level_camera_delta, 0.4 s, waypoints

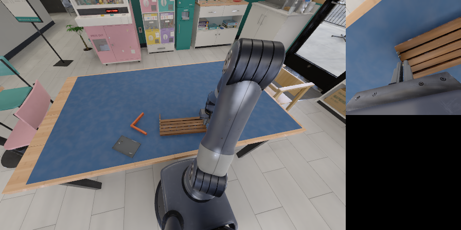R 218 646 419, 0 100 0, -100 0 2, 6. Base. Camera 687, 0 80 60, 100 0 0

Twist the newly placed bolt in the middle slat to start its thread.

R500500500500500500515 B500500500
